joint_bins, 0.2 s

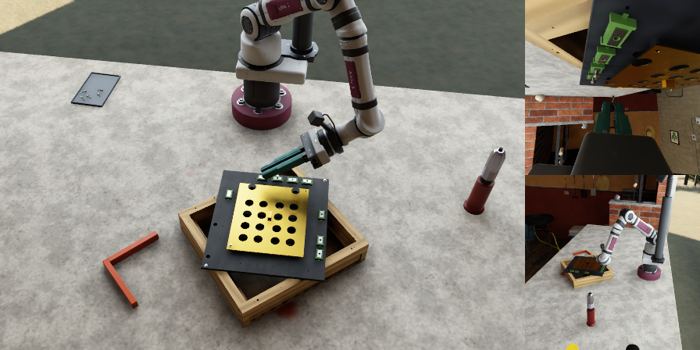R joints -45 47 108 -85 91 -45, 352 65 125, 31 -84 -43, 95 31 9, 6. Camera 1135 169 966, -67 -10 -73, -15 99 0

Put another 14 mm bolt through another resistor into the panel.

99 132 140 113 134 131 1
